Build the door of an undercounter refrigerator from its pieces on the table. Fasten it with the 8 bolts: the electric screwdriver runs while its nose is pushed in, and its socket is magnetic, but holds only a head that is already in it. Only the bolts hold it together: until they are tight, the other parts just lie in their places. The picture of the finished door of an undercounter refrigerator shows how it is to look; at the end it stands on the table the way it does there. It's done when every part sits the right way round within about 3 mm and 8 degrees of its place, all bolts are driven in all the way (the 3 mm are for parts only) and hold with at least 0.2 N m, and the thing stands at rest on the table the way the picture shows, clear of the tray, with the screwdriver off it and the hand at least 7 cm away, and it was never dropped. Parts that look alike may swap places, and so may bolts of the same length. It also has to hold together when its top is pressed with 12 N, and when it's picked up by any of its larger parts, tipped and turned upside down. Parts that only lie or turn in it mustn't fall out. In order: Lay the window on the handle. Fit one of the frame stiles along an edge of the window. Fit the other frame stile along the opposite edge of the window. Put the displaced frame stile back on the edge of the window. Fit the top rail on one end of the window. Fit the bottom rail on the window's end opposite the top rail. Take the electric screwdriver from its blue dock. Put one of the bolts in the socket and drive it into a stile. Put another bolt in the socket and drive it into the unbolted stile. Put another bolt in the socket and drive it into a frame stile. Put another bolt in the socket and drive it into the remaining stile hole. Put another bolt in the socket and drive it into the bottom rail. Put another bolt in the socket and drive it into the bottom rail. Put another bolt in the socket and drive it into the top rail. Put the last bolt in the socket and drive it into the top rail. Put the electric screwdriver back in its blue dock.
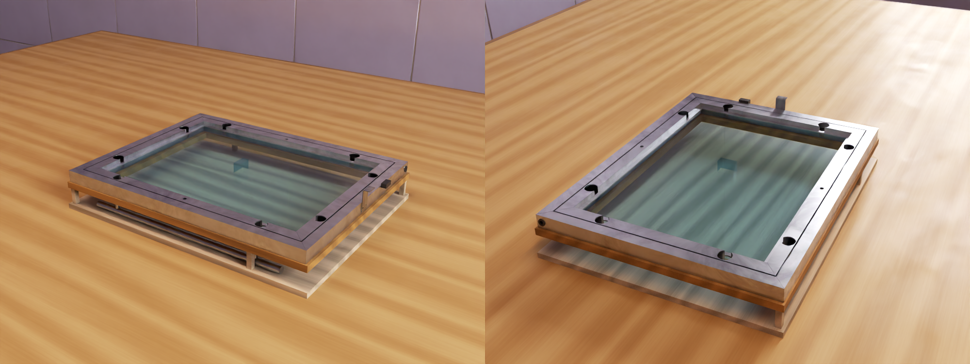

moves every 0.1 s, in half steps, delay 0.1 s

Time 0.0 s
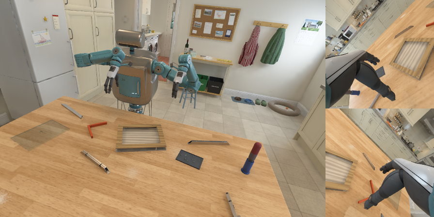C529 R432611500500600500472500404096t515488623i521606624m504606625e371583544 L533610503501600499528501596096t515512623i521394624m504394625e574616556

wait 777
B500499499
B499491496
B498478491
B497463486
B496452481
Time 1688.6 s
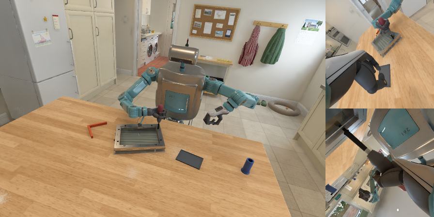C529 R522642479586499448552494585000t535563603i520536569m505535569e443652546 L586638453500600499600500507004t518467606i518439608m507457574e658612497

hold
hold
hold
hold
Re515518505
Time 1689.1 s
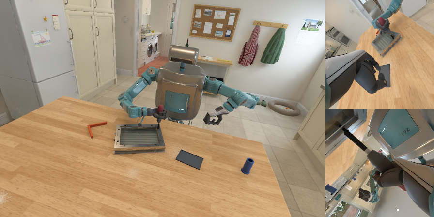C529 R522642479586499448552494585000t535563603i520536569m505535569e443652546 L586638453500600499600500507004t518467606i518439608m507457574e658612497

hold
R500506500
R500500500i501510486
R500488500
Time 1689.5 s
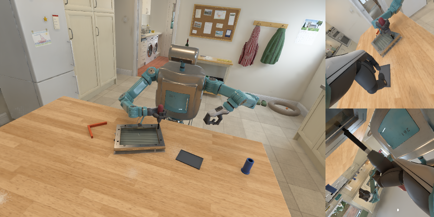C529 R522642479586499448552494585000t535563603i520536569m505535569e444653546 L586638453500600499600500507004t518467606i518439608m507457574e658611497

R500476500
R500464500
R500456500
R500462500t499503498
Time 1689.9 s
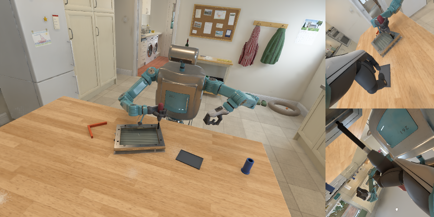C529 R522637479586498448552494585000t535563603i520536569m506535569e443651545 L586638453500600499600500507004t518467606i518439608m507457574e658611497

R500470500t499504498
R500478500
R500484500t499505497
hold
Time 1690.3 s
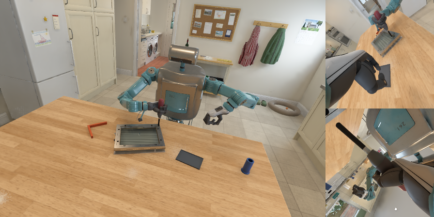C529 R522631479586498448552495585000t535563603i519536569m506535569e443649544 L586638453500600499600500507004t518467606i518439608m507457574e658611497

Rt498505497
Rt498505497
Rt498506497
hold
Ri502510486
Rt499506496
hold
Rt499503498
Rt499502499
hold
Rt499502499
hold
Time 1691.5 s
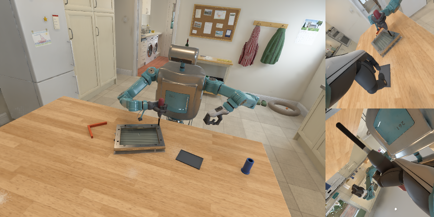C529 R522630479586498448552495586000t535563603i520536569m505535569e443649544 L586638453500600499600500507004t518467606i518439608m507457574e658611497

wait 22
Ri502510487
hold
R500498500
hold
hold
hold
hold
hold
hold
hold
hold
hold
hold
hold
hold
hold
hold
hold
hold
Rm499509491
hold
hold
hold
Rm500509490
hold
hold
hold
Rm501509490
hold
hold
hold
hold
hold
hold
Ri501510486
hold
hold
Rm500509490
hold
Rt499504498
hold
Rt499505497
hold
hold
Rt499505497i502510486
hold
Rt499506496
Rt499503498
Rt499502499
hold
Rt499502499
hold
hold
hold
hold
hold
hold
Rm499509490
hold
hold
hold
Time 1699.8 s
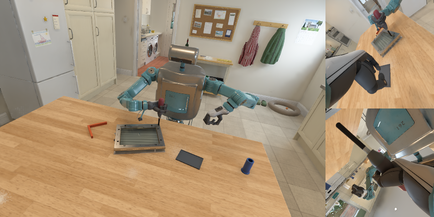C529 R522630479586498448552495586000t535563603i520536569m506535569e443649544 L586638453500600499600500507004t518467606i518439608m507457574e658611497

hold
Rm500509490
hold
hold
Rm501509490
hold
hold
hold
hold
hold
hold
hold
hold
hold
hold
Rm500509491
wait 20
Rm499509490
hold
hold
Rm500509490
hold
Ri502511487
hold
hold
hold
Rm501509490
hold
hold
hold
hold
hold
Rm500509490
hold
hold
hold
Ri501510486
hold
hold
hold
Rt499503498
Rt499504498
hold
hold
Rt498505497
hold
hold
Rt499506497
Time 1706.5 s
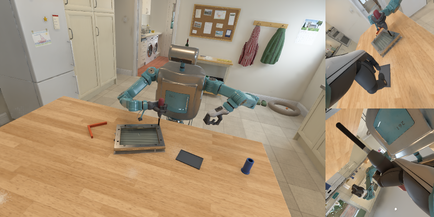C529 R522630479586498448552495586000t535564602i520536569m505535569e443649544 L586638453500600499600500507004t518467606i518439608m507457574e658611497

hold
Rt499506496
Ri502510486
hold
Rt498506496m499509490
Rt499503499
Rt499501499
Rm500509490
Rt499502499
hold
Rt499503499
hold
hold
Rt499503498m501509490
hold
hold
hold
hold
Rt499502499
hold
hold
hold
hold
hold
Rm500509490
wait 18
Rm499509490
hold
hold
hold
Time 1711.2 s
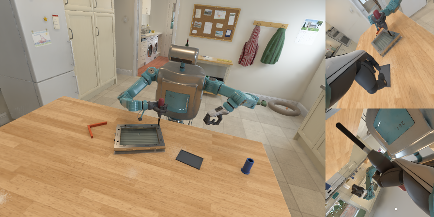C529 R522630479586498448552495586000t535563603i520536569m505535569e443649544 L586638453500600499600500507004t518467606i518439608m507457574e658611497

hold
Rm500509491
hold
Rm501509491
hold
hold
hold
Rm500509490
hold
hold
hold
hold
hold
hold
Ri502510487
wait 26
B500503503
B502514514
B503529529
